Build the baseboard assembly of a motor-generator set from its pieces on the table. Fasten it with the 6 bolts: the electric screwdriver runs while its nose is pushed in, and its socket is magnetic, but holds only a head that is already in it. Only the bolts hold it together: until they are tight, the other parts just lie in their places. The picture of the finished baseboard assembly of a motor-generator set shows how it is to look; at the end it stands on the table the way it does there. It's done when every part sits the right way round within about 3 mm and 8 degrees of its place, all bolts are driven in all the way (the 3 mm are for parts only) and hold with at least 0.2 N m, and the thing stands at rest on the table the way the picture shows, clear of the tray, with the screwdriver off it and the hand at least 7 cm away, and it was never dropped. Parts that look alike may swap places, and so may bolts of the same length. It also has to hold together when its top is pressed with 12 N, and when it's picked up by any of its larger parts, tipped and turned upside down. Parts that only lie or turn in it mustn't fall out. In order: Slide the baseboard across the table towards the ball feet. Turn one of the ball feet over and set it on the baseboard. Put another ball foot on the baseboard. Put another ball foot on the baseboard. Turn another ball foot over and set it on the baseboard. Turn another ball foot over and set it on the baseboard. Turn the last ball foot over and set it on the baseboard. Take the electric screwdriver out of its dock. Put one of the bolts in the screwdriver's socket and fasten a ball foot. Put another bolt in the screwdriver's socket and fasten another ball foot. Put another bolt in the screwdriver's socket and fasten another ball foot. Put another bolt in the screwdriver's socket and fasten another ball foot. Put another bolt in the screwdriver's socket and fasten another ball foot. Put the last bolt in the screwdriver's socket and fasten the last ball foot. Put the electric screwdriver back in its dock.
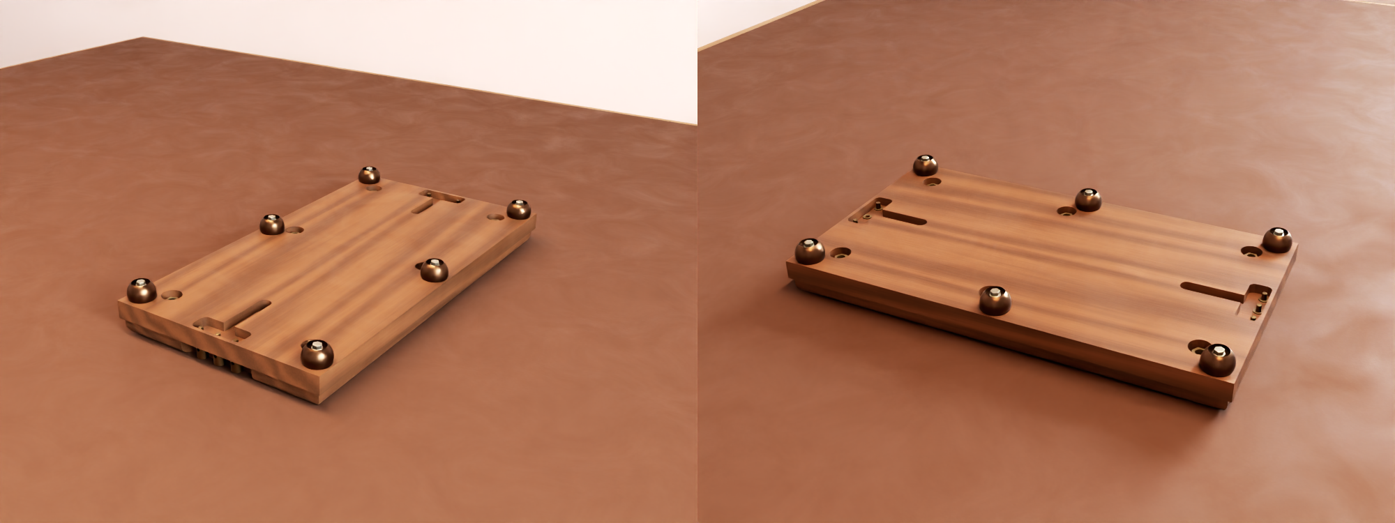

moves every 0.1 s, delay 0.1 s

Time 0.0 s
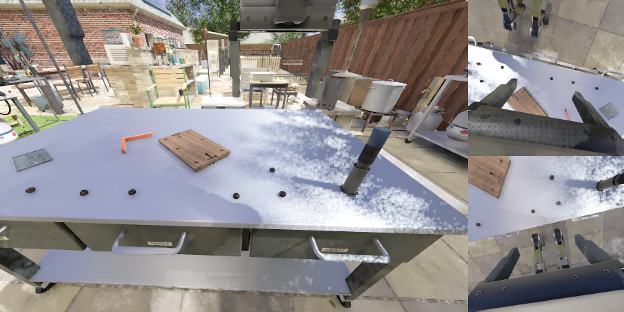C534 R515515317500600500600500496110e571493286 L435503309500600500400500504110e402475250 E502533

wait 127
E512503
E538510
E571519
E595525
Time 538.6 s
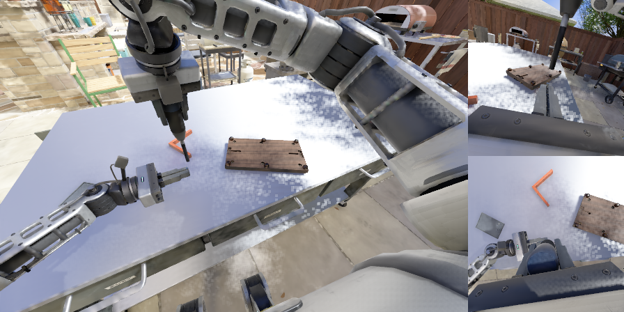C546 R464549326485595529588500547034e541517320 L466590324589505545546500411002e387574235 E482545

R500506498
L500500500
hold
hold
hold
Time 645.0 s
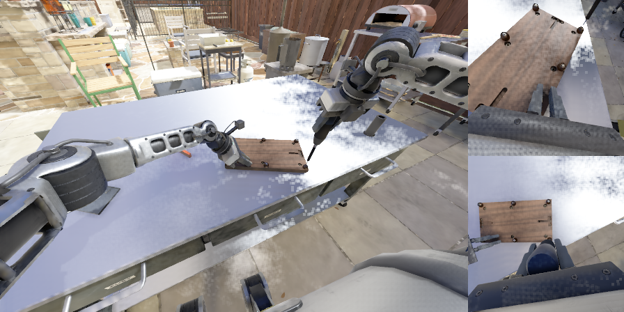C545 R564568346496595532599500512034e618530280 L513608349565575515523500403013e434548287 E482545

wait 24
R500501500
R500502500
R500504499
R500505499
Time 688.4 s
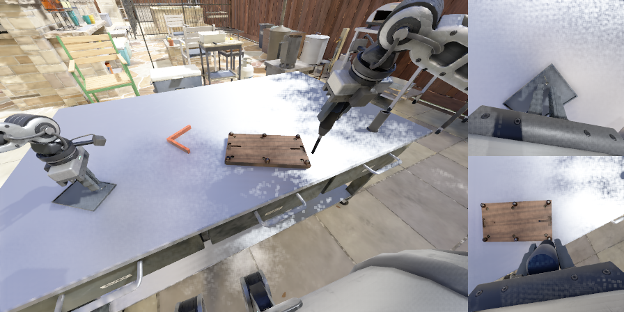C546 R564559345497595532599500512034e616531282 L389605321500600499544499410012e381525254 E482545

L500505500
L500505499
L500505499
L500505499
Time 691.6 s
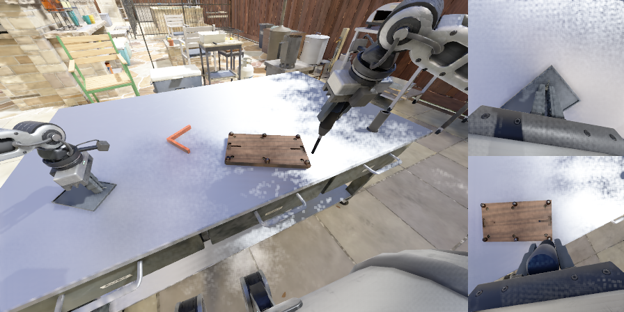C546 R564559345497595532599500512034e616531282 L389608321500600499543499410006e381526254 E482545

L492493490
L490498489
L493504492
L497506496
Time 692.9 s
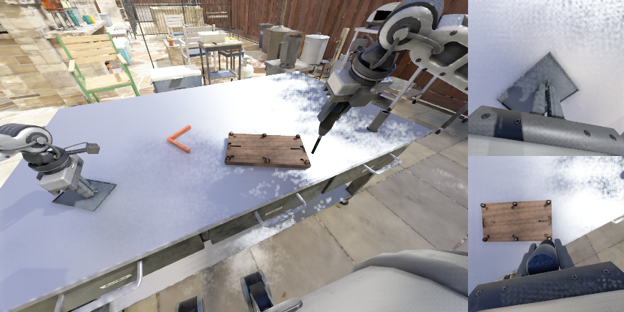C546 R564559345497595532599500512034e616531282 L385608316500600499543500410006e379526250 E482545

L500503499
L500503500
L500503500
L500503500
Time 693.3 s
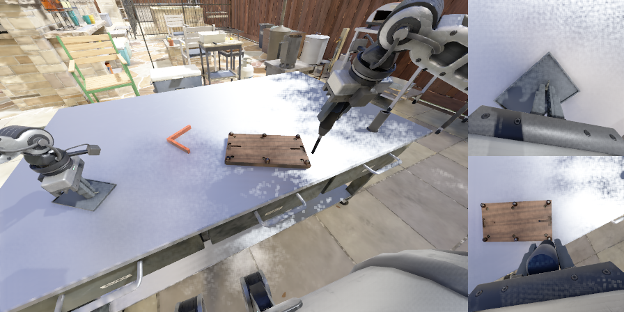C546 R564559345497595532599500512034e616531282 L385610316500600499543499410006e379527250 E482545

L500503500
L500500500
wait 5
L500500500500500500506
hold
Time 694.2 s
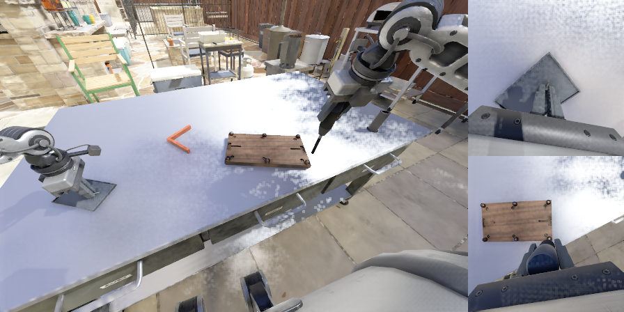C546 R564559345497595532599500512034e616531282 L386610316500600499543499410007e379527250 E482545

hold
hold
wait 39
L500497500500499500500
L500491500
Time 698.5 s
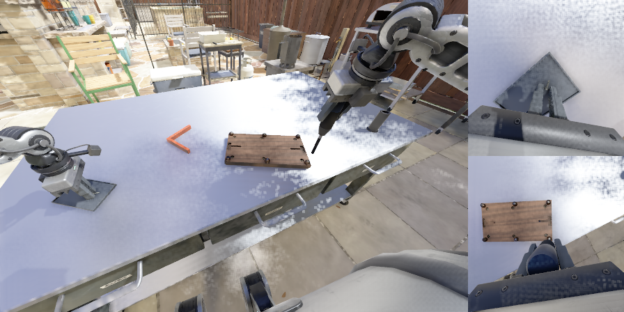C546 R564559345497595532599500512034e616531282 L386609316500600499544499410012e379527250 E482545

L500485500501493500500
L500482501500482500500
L501485502500474500500
L502492502500469500500
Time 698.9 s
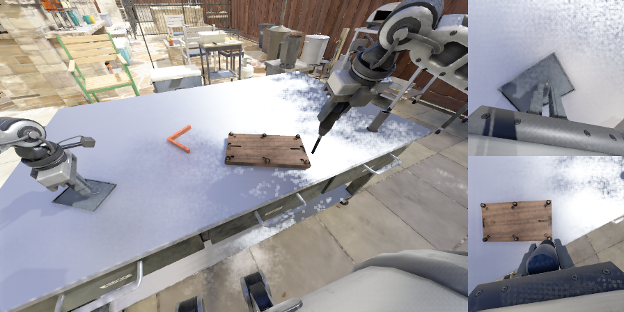C546 R564559345497595532599500512034e616531282 L386602317500600500564500423012e378524249 E482545

L501497501500467500500
L501498501500467500500
L502498501500467500504e502495503
L502498501499467500500
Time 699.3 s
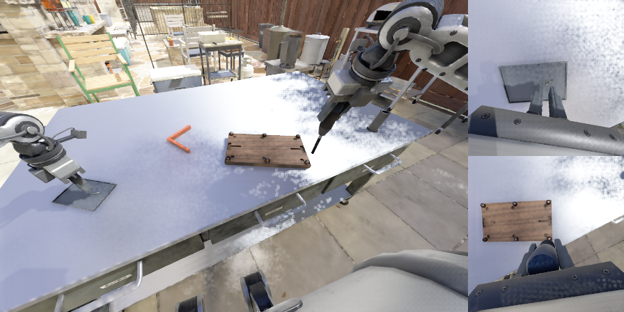C546 R564559345497595532599499512034e616531282 L386601317500600500591500458013e378523249 E482545

L501497501500467500497
L500497500500467500500
L501498500500467500500
L501498501500466500500
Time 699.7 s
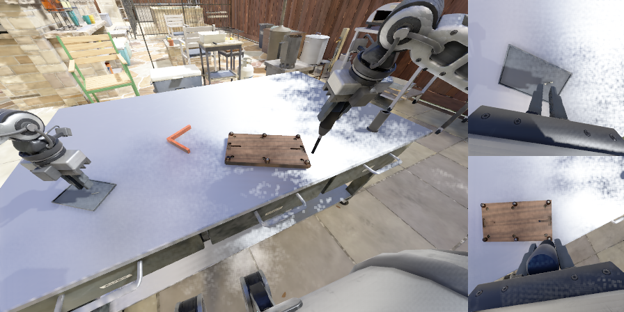C546 R564558345497595532599500512034e616531282 L387600318500600500599500514013e379521250 E482545

L501498501500467500500
L501497501500467500500e502494502
L501497501500467500505
L501497501500467500500
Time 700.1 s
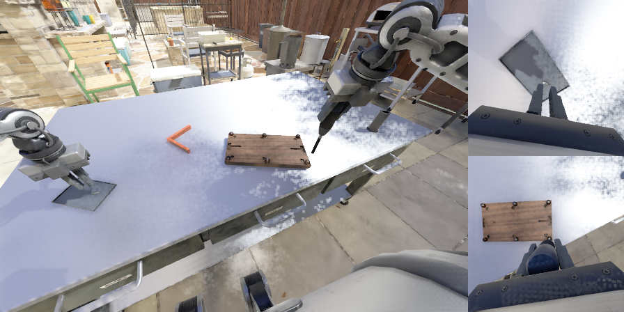C546 R564559345497595532599500512034e616531282 L387599318500600500579500561018e380520251 E482545

L501498501500467500497
L501498501500467500500
L501498501500466500500
L501498502500466500500
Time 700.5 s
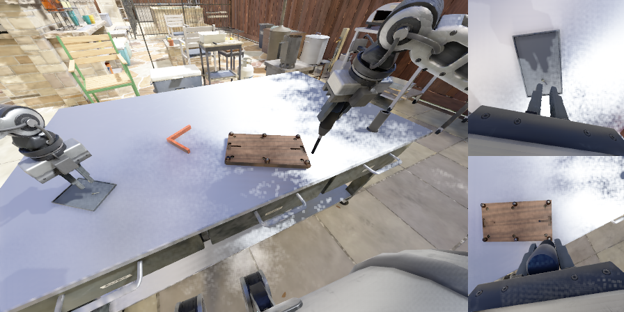C546 R564559345497595532599500512034e616531282 L388598318500600500545500589015e380519251 E482545

L501497502500467500500
L501497502500467500500
L502497501500467500504e500502501
L501498500500467500500
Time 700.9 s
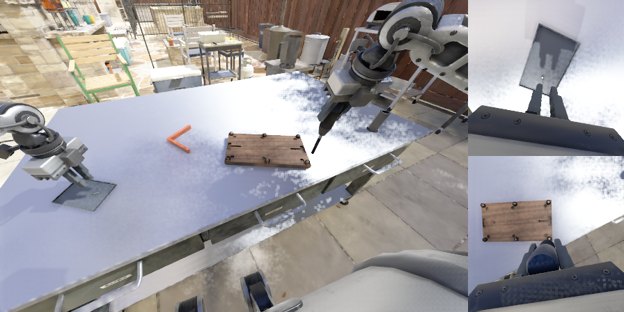C546 R564559345497595532599499512034e616531282 L388597319500600500489500599019e381518252 E482545

L501499500500467500497
L501498500500467500500
L502501501499468500500
L501507502500470500500
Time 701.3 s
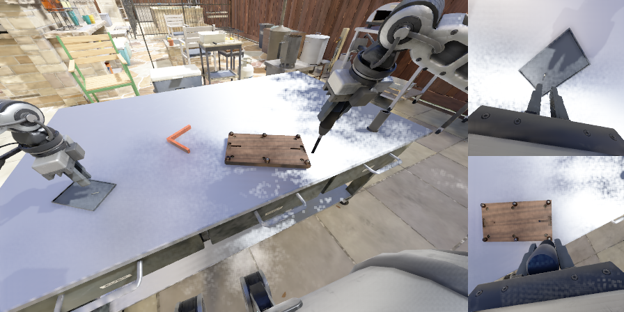C546 R564558345497595532599500512034e616531282 L389596320500600500443500582016e381518252 E482545

L501512501500478500500
L500513500500489500500
L499510499
L499505499
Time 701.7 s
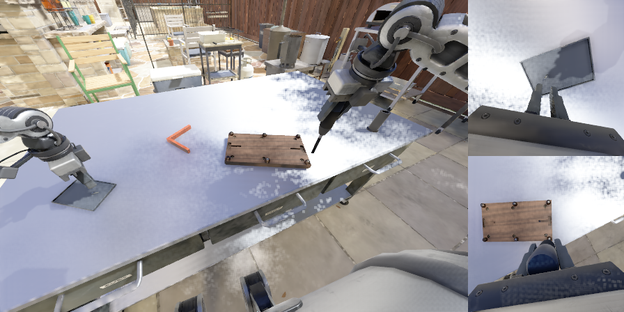C546 R564558345497595532599500512034e616531282 L389601320500600499427500568016e381519254 E482545

hold
hold
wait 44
L501501500
L501502500500501500500
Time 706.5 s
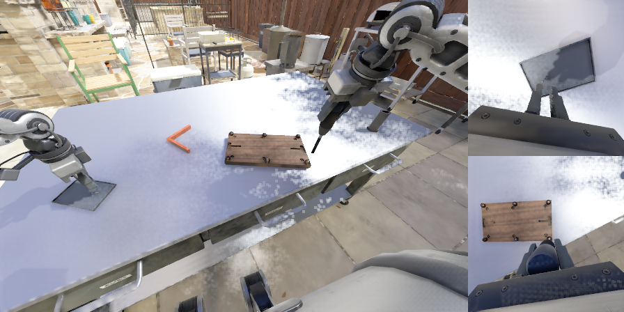C546 R564558345497595532599500512034e616531282 L389601320500600500427500569016e381520254 E482545

L501503500500503500500
L501503500500504500500
L501503499500504500500
L500504499500505500500
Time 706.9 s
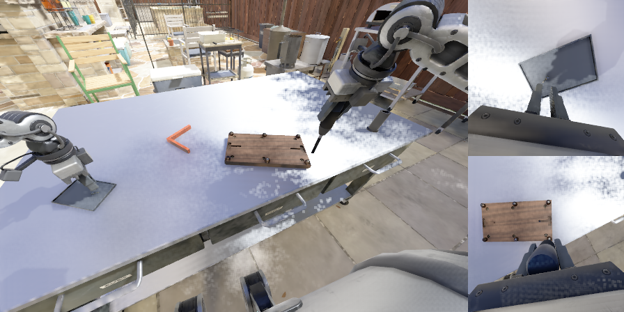C546 R564558345497595532599500512034e616531282 L389603320500600500431500572016e381520254 E482545

L500505499500506500500
L500505499500506500500
L501505498500506500500
L501505498500506500500
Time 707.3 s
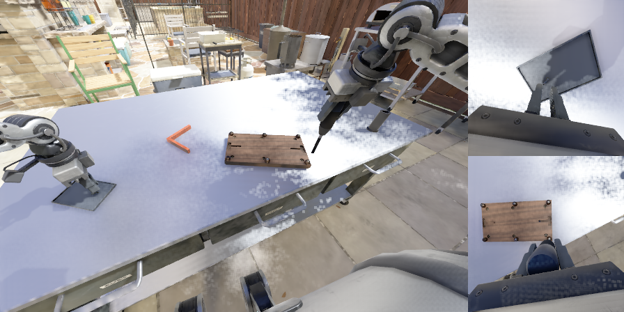C546 R564558345497595532599500512034e616531282 L390605319500600499438500578016e381521254 E482545

L500504498500505500500
L500504499500504500500
L501505500500503500500
L501506500
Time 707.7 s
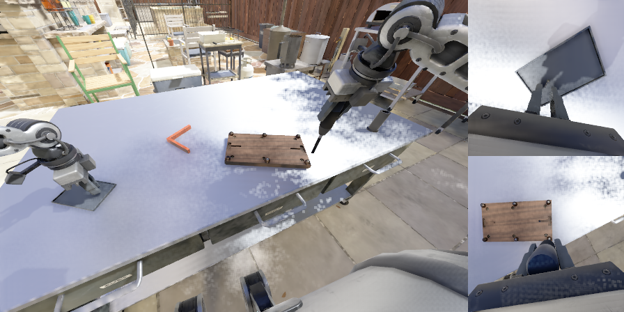C546 R564558345497595532599500512034e616531282 L390607319500600499443500582016e381522254 E482545

L501506500
L500506500
L499505500
L500504500
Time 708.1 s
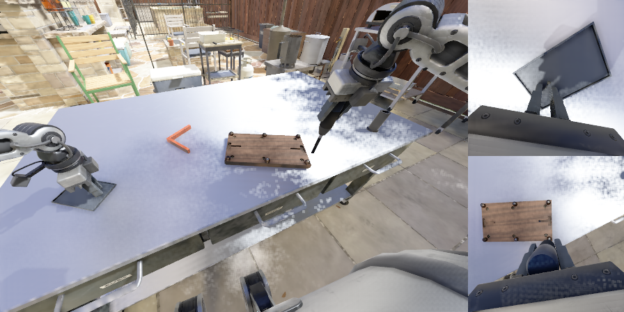C546 R564558345497595532599500512034e616531282 L390609319500600499443500582016e381524255 E482545

L500500500
hold
hold
hold
hold
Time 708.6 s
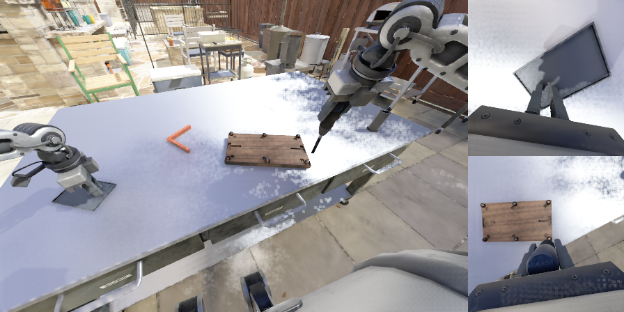C546 R564558345497595532599500512034e616531282 L390609319500600499443500582016e381524255 E482545

hold
L500500500500500500497
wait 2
L500500500500500500497
hold
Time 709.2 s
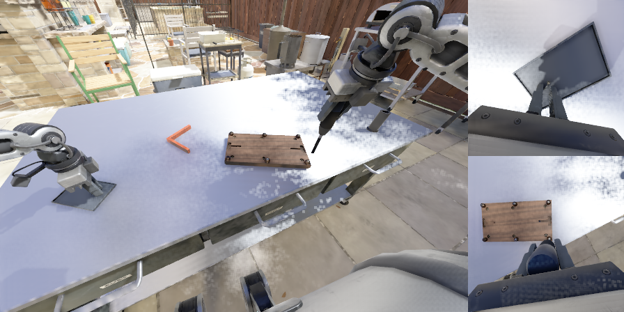C546 R564558345497595532599500512034e616531282 L390609319500600499443500582010e381524255 E482545

L500500500500500500497
hold
L500500500500500500497
hold
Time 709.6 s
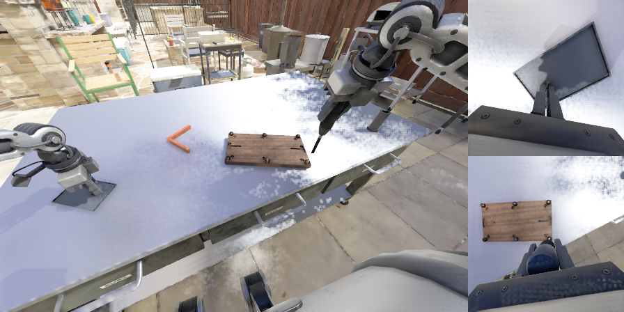C546 R564558345497595532599500512034e616531282 L390609319500600499443500582002e381524255 E482545

hold
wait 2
L500500500501500500507
hold
hold
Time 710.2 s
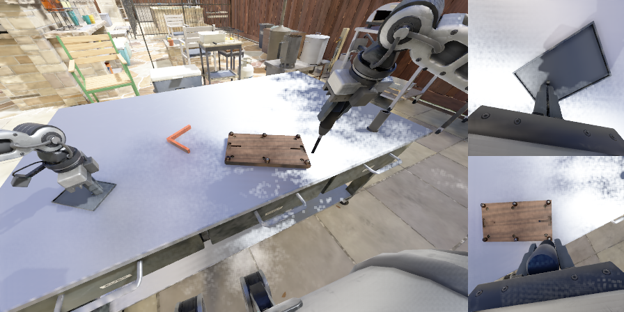C546 R564558345497595532599500512034e616531282 L390609319500600500443500582002e381523254 E482545

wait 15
L500499500
L500494499500501499500
L502488499500502499500
L508481501502509496500
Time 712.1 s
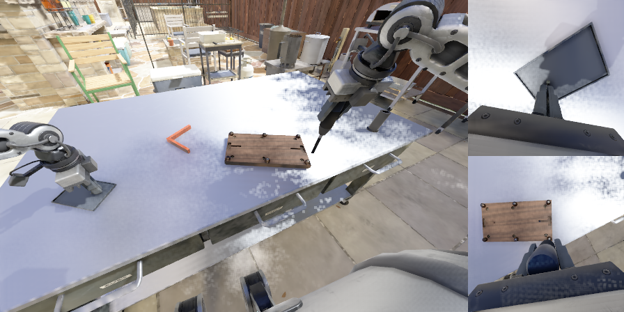C546 R564558345497595532599500512034e616531282 L390607319500600500444500583002e381522253 E482545

L515477502504518493500
L520481502507524491500
L523488502509528490500
L524492502511529490500
